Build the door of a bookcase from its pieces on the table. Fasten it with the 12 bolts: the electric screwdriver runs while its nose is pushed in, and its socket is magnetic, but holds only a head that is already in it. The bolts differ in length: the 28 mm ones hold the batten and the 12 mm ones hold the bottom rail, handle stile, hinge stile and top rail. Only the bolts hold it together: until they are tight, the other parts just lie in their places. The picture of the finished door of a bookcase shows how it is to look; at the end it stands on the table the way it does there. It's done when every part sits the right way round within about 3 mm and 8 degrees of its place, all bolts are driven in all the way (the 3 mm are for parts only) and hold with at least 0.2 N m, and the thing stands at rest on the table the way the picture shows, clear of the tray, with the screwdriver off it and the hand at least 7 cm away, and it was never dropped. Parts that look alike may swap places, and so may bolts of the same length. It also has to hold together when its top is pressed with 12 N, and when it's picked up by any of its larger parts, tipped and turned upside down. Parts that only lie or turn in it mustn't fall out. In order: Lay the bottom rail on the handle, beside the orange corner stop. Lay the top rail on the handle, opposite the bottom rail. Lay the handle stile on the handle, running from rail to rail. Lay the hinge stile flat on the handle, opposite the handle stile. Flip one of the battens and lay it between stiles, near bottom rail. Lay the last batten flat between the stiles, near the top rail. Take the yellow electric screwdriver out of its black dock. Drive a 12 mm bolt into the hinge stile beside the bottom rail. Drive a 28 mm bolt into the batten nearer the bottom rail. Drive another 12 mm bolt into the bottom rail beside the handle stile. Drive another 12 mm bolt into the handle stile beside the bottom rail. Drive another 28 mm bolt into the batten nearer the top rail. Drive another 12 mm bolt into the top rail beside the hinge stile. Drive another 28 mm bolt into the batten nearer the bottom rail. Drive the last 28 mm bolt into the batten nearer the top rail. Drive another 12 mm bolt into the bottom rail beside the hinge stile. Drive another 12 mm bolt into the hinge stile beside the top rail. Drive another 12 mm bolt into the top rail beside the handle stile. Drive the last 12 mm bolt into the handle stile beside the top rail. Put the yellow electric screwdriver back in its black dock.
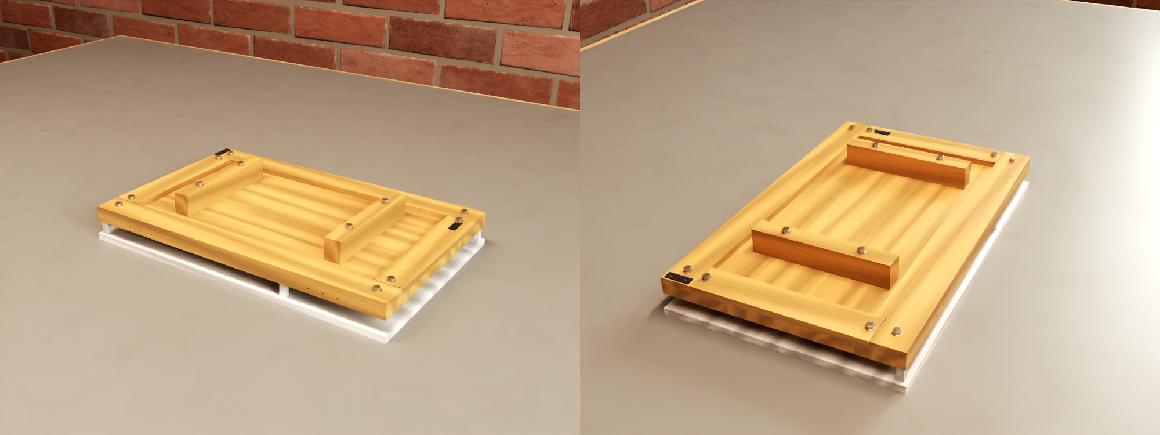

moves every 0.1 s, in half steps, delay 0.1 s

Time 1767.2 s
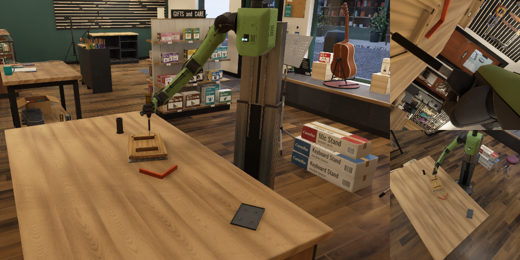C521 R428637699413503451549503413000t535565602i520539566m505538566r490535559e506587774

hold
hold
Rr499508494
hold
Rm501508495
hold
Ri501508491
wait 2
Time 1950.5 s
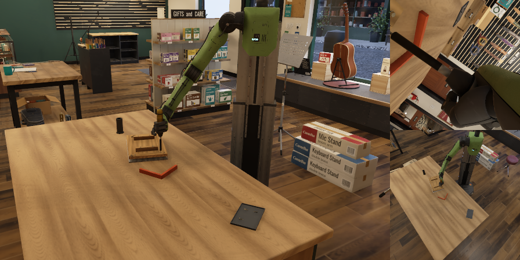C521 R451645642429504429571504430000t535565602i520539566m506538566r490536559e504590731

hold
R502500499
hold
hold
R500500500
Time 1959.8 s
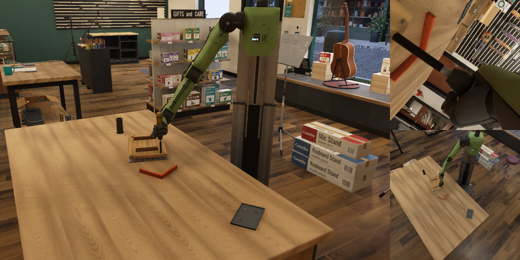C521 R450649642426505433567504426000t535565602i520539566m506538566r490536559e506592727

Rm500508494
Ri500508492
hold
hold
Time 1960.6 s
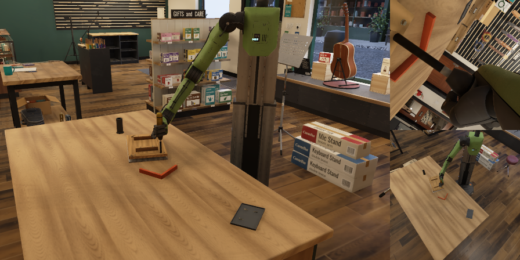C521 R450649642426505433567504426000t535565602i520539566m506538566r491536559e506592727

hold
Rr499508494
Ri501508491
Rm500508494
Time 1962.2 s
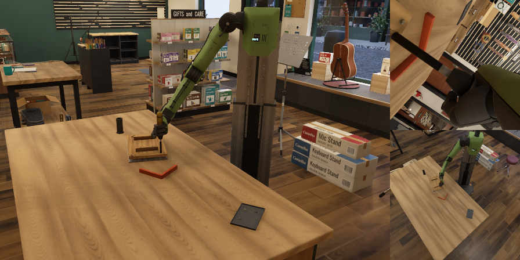C521 R450649642427504432568504427000t535565602i521539566m506538566r490536560e505591728

R519498488511498515500
R525498483515500522500m499508494
R527498480518500523500
R525500481517500521500
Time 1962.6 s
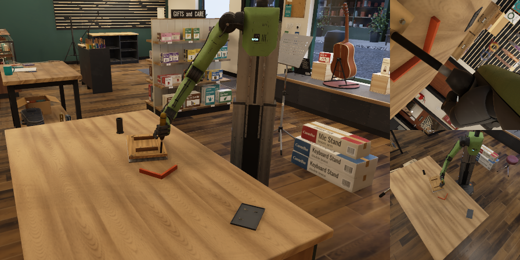C521 R454648640427502432567518428000t535565602i520539566m505538566r490536560e506592731

R523502482515500520500
R522502485515500520500i501508491
R520504485515500520500
R517504484514500518500
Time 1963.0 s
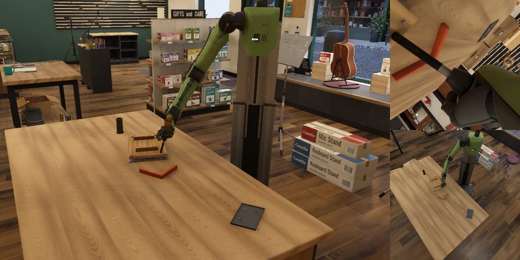C521 R458648636427498432563536431000t535565602i520539566m505538566r490536560e509593733

R516504487513500516500
R513498490511500511500
R508490494507498506500
R509478501505498502500
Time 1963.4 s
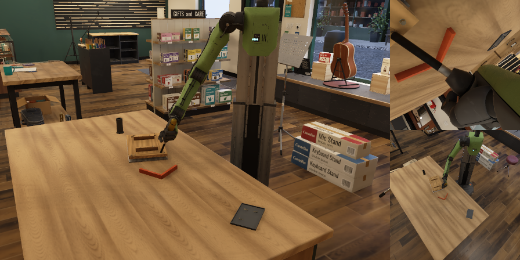C521 R461649633427497432559547434000t535565602i520539566m505538566r490536560e511594733

R515470505506496500500
R524470512507496497500
R536482520511498495500
R531492518509498496500
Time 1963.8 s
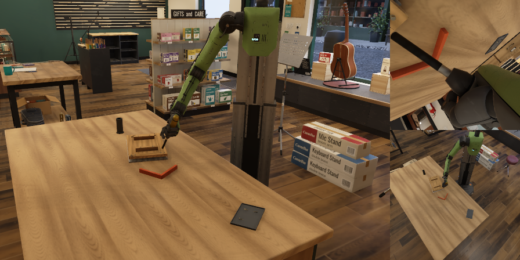C521 R465644635428500431560550438000t535565602i520539566m505538566r490536560e509592738

R516494508m501508495
R505496502501500497500
hold
hold
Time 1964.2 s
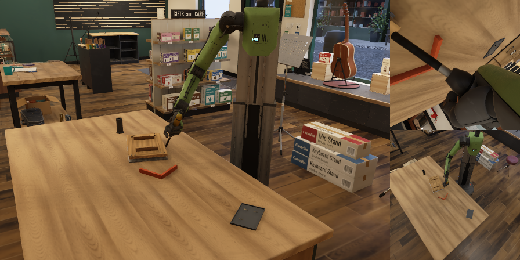C521 R468644636428503431561551439000t535565602i520539566m506538566r490536560e510591742

R502498504
hold
Rm499508494
hold
Rr500507493
hold
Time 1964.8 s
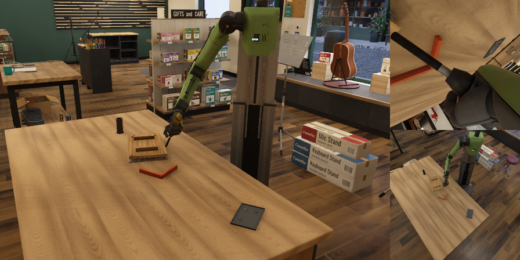C521 R468644636428503430561551439000t535565602i520539566m505538566r490536560e510591742

hold
hold
hold
Rr499508494
hold
hold
hold
Rm500508495
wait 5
Rr499508495
hold
hold
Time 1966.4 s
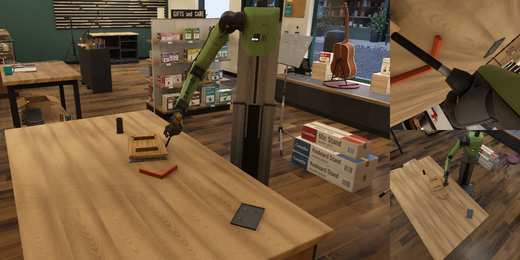C521 R468644636428503430561551439000t535565602i520539566m505538566r490536559e510591742

hold
hold
hold
hold
hold
hold
hold
hold
hold
Rr500508494
hold
hold
hold
hold
hold
hold
Ri500508492r499507494
hold
hold
hold
hold
Ri501508491
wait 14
Rr499507493
hold
hold
hold
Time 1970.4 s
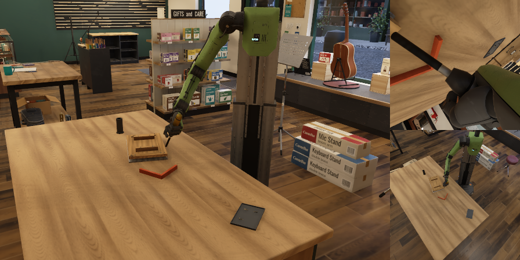C521 R468644636428503430561551439000t535565602i520539566m505538566r490536559e510591742

hold
hold
hold
Ri501508491
Rr500508494
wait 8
Rr499508495
hold
hold
hold
hold
Rm501508494
hold
hold
Rm500508494
Rr499508494
hold
hold
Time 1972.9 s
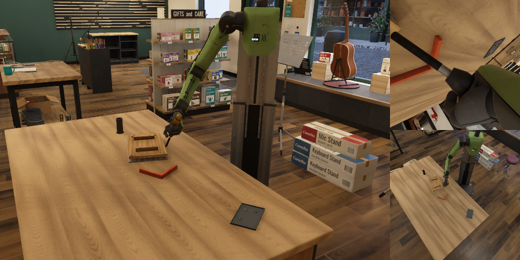C521 R468644636428503430561551439000t535565602i520539566m505538566r490536560e510591742

Rm499508494
hold
hold
hold
hold
hold
Rm500508495
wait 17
Rr500508493
Ri501508492
hold
hold
hold
Rm500508494
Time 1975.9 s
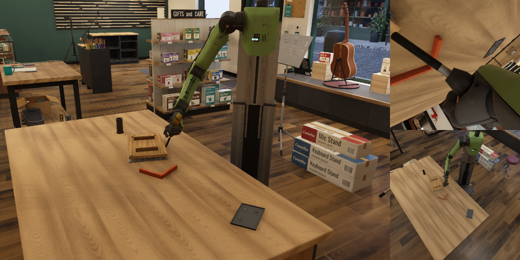C521 R468644636428503430561551439000t535565602i520539566m505538566r491536559e510591742

hold
Rr499508494
hold
hold
hold
hold
Ri500508491
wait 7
Rm500508495
hold
Ri501508491
hold
hold
hold
hold
hold
Rr499508495
hold
hold
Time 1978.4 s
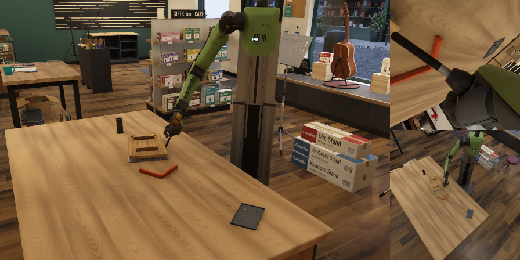C521 R468644636428503430561551439000t535565602i520539566m506538566r490536560e510591742

hold
hold
hold
hold
Rr499508494
hold
hold
Rm500508494
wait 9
Rr500507493
hold
hold
hold
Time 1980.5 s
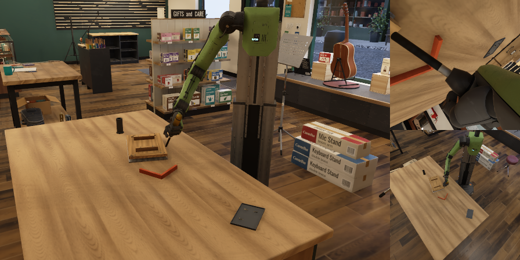C521 R468644636428503430561551439000t535565602i520539566m506538566r491536559e510591742

Ri501508492
Rr499508494
hold
hold
hold
Rm499508495
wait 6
Rm500508495
hold
hold
Rr499508495
Ri501508491
hold
hold
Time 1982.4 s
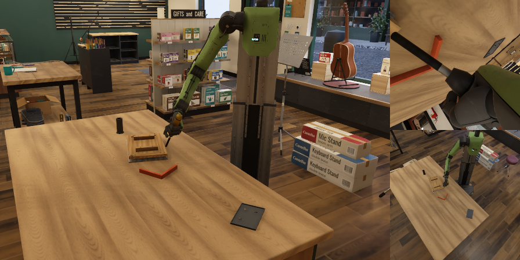C521 R468644636428503430561551439000t535565602i520539566m505538566r490536560e510591742

hold
Rm501508494
hold
Rr500508494
Rm500508494
hold
hold
hold
hold
Rm499508494
Rr499507494
hold
hold
hold
Ri500508491
hold
hold
hold
hold
hold
Ri501508491
hold
Rm500508495
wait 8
Rm501508494
hold
hold
hold
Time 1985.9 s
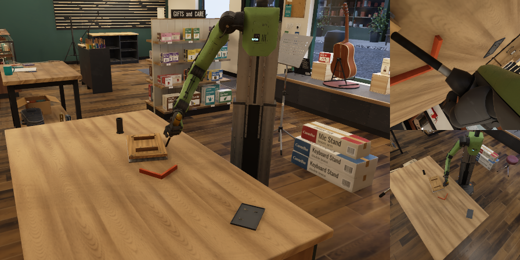C521 R468644636428503430561551439000t535565602i520539566m505538566r490536560e510591742

hold
Rm499508495
hold
hold
hold
hold
hold
hold
Rm500508494
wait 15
Rm500508495
hold
hold
hold
hold
hold
hold
hold
Ri501508491
hold
hold
hold
hold
hold
hold
hold
hold
Rm500508494
hold
hold
hold
hold
hold
hold
hold
hold
Ri501508492
hold
hold
hold
hold
hold
hold
hold
hold
hold
hold
Ri501508491
hold
hold
hold
Rr499508494
hold
Rm499508495
Ri500508491
hold
hold
Rm500508495
hold
hold
hold
hold
Ri501508491r500508494
Rm501508494
hold
hold
hold
hold
hold
hold
Rm499508495
hold
hold
hold
Rm500508494
Rr499508494
hold
hold
R504496500 B500500506
R512496493500500500500 B500500516
R527494480499498503500 B500500530
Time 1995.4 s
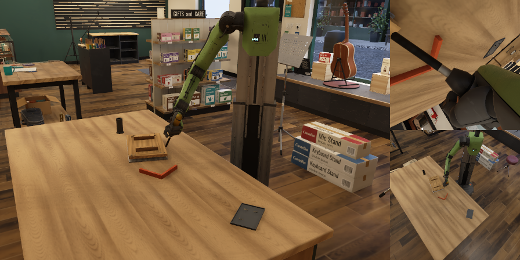C521 R468644635428503430561551440000t535565602i520539566m505538566r490536560e510591742

R540492471497498503500 B500500542
R548492465497500503500 B500500554
R549494467 B500500563
R545496473498500501500 B500500571
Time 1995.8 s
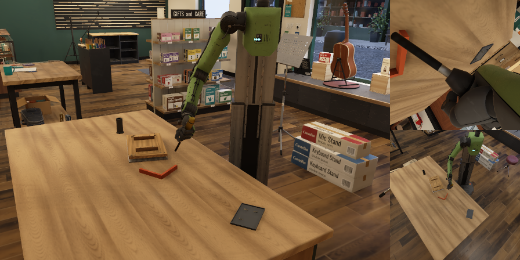C521 R487643617437500422567552446000t535565602i520539566m505538566r490536560e514595730

R539496480498500501500 B500500576
R533498486499500503500 B500500579
R526496494 B500500580
R515498500 B500500579
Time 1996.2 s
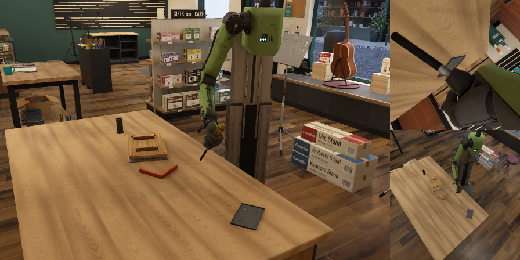C521 R523643592455497411576552460000t535565602i520539566m505538566r490536560e524598710

R504498505 B500500576
R494498507 B500500571
R480496510501498497500 B500500562
R468496511 B500500553
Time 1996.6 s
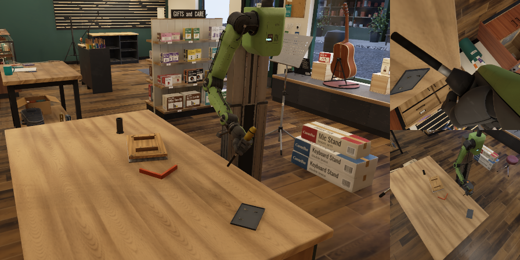C521 R556643580476497403582552478000t535565602i520539566m505538566r490536559e531599695

R459498510504500498500 B500500542
R451498507506500498500 B500500530
R444500506506500498500 B500500517
R440502505508500499500 B501500505
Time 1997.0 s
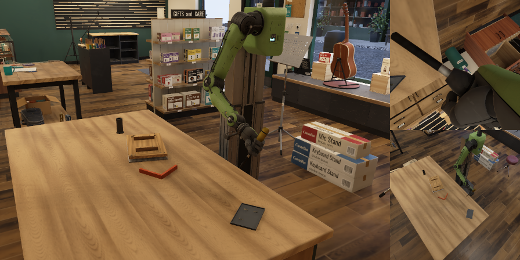C521 R568643576489499401585552490000t535565602i520539566m505538566r490536559e530596687

R445502503 B505500500
R460502503506500500500m500508495 B511500499
R480502499i501508492 B519500500
R495502498 B525500500
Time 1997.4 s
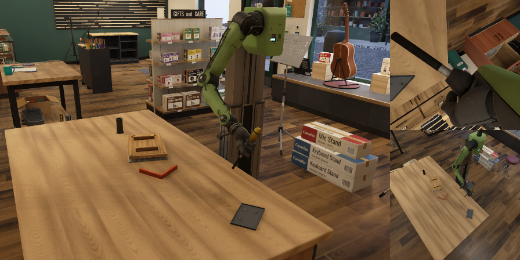C521 R560643575490502401586551492000t535565602i520539566m505538566r490536559e524592683

B532500500
R499500498 B537500500
B543500500
Ri501508491 B549500500
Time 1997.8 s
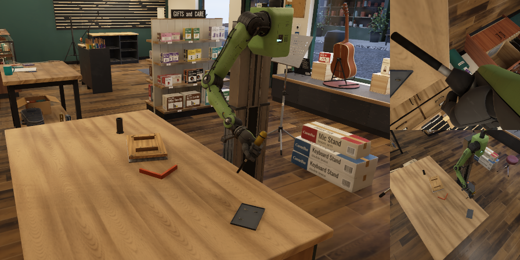C521 R565644564489503401585551492000t535565602i520539566m505538566r490536560e529591672

B554500500
B558500500
B562500500
B566500500
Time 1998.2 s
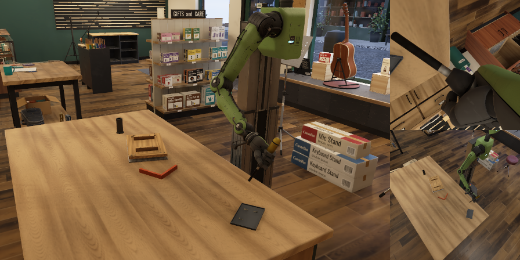C521 R576644545489503401585551492000t535565602i520539566m505538566r490536560e540591653

B570500500
B572500500
B574500501
B575500501
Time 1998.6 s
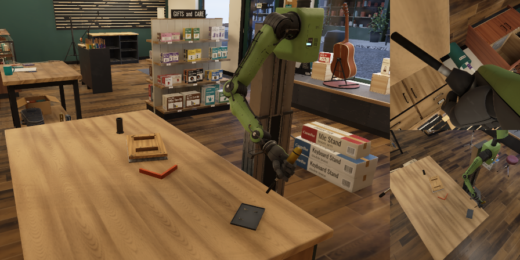C521 R589644520489503401585551492000t535565602i520539566m505538566r490536560e554591628

R502498504502500499500 B577500500
B577500500
B576500500
Rr499507493 B575500501
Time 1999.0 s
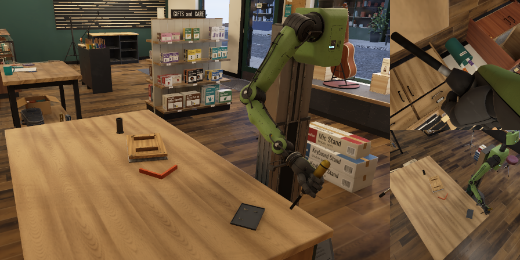C521 R605644492489503401585551492000t535565602i520539566m505538566r490536560e570591600

B574500500
B572500500
B569500500
Rr499508494 B566500501
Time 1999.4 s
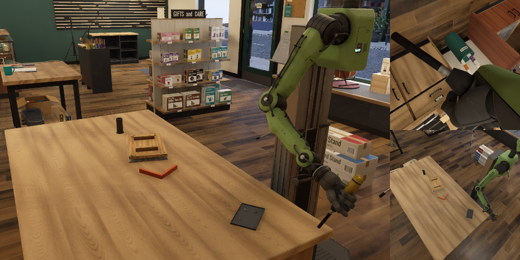C521 R621644465489503401585551492000t535565602i520539566m505538566r490535559e585591573

B562500500
B558500500
R498496505 B553500500
B548500500
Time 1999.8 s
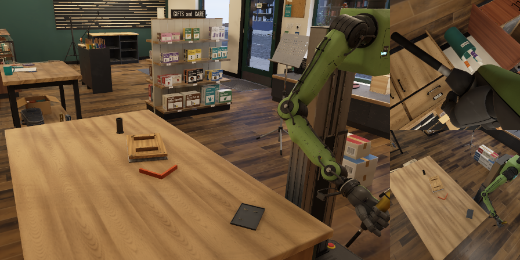C521 R634644442489503401585551492000t535565602i520539566m505538566r490536559e598591550

B543500500
B537500500
B530500501
B524500500
